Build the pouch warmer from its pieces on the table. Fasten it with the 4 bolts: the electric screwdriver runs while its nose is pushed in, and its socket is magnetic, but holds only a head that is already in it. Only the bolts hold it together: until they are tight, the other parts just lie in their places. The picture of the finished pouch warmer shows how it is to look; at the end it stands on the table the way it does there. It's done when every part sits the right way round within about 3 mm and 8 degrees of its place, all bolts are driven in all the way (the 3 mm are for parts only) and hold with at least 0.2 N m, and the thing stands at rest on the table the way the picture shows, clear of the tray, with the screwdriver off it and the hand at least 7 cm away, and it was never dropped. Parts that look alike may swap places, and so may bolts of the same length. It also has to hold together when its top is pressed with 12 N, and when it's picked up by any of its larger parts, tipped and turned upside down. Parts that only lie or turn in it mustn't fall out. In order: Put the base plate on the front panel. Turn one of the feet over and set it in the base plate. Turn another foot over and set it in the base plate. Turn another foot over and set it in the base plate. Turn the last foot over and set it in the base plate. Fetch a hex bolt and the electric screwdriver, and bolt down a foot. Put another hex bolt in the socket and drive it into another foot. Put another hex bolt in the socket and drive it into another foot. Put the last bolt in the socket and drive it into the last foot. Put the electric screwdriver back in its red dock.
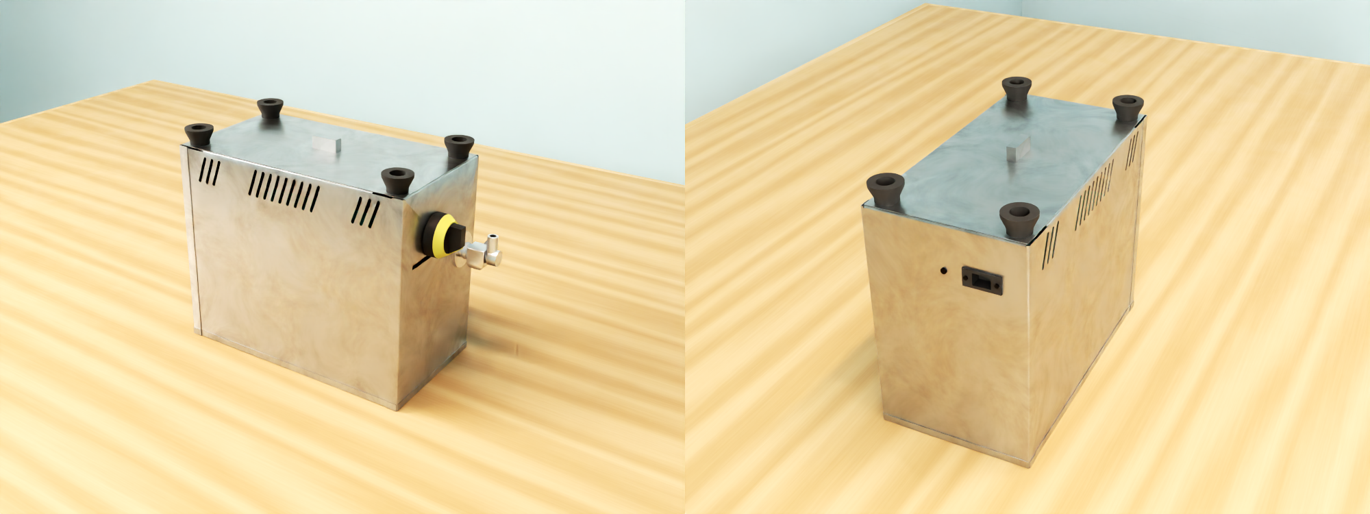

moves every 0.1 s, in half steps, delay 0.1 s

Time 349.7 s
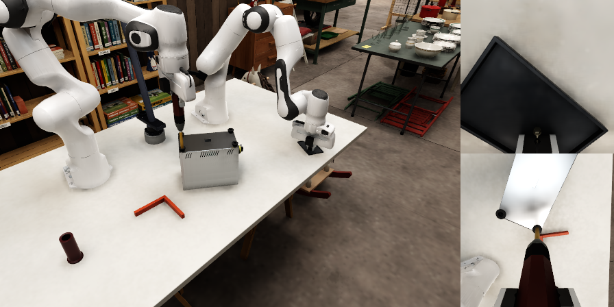C536 R455620484499600500556501417034e339551509 L593714553503600504585500448003e534578603

hold
R500510500
hold
hold
hold
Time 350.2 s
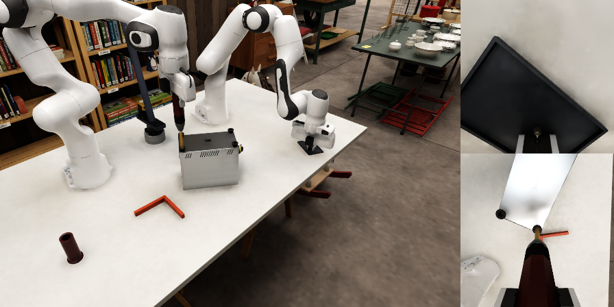C536 R455620484499600500556501417034e339551509 L593714553503600504585500448003e534578603

hold
hold
hold
L500500500
R500510500 L500494500502498499500
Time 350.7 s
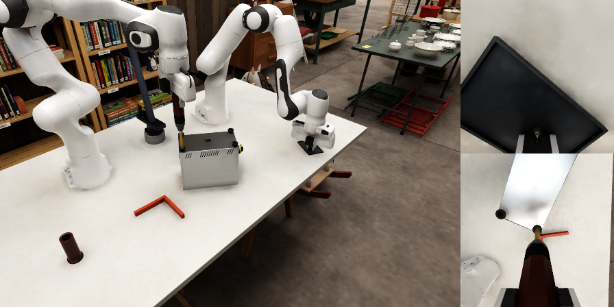C536 R455620484499600500556501417034e339551509 L593714553503600504585500448003e534578603

L497480499504492499500
L494464494508482497500
L487454492513470494500
L477450487520456491500
L468448481528446491500
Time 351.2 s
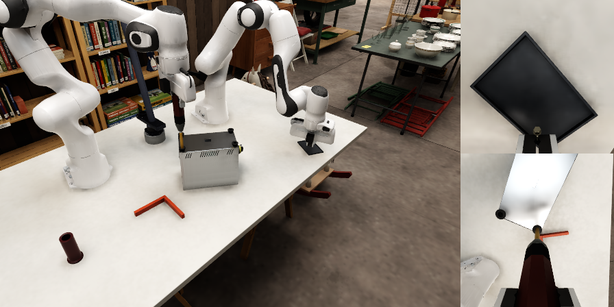C536 R455620484499600500556501417034e339551509 L591706552504599512593501463003e528574601

L459448475532438493500
L452452472533436499500
R499510498 L447454471533436502500
L445454469535434505500
L444456468533434509500
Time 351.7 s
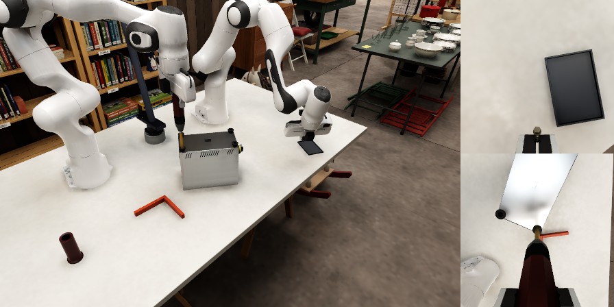C536 R455621484499600501556501417034e339551509 L579694546492592538598500520003e518570593

L445458465532436515500
L442460464530436519500
L441462463527434523500
L441462463524434525500
L441462463522434529500
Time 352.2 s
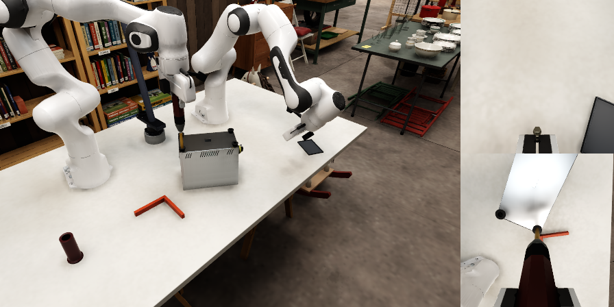C536 R455621484500600501556501417034e339551509 L564683537454577544569500572003e519576586

R500510500 L439462464518434531500
L441464463515434533500
L444464460509434535500
L446466459505432535500
L446466459501432533500
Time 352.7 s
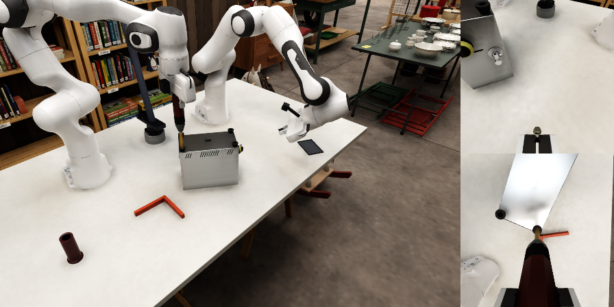C536 R455621484499600501556501417034e339551509 L549673527418555514517500599003e523578587

L446464459496432534500
L446464459494432533500
L448464458489432534500
L448464455485434532500
R500510500 L453466459485436527500
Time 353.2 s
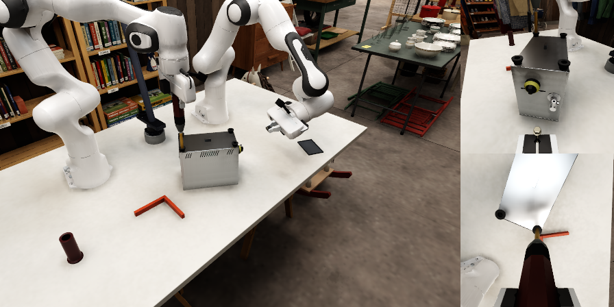C536 R455621484499600501556501417034e339551509 L534664515413527460458500591003e518568596

L455468465484440523500
L463476474483450518500
L475484481487462513500
L487490487493476507500
hold
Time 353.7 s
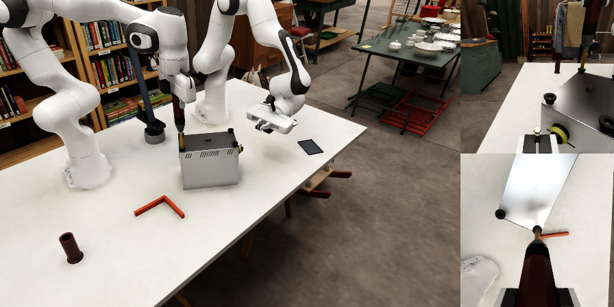C536 R455621484499600501557501418034e339551509 L525657508436507423423500564003e508560602

hold
hold
L498500501
hold
L500500500
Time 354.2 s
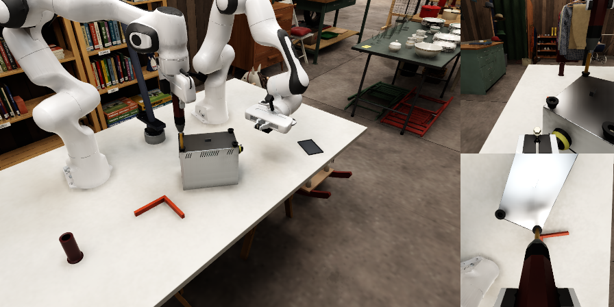C536 R455621484499600500556501417034e339551509 L524657508438506422422500563003e507560603

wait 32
R500506500
R500500500
R500492500
R500486500
R503474501
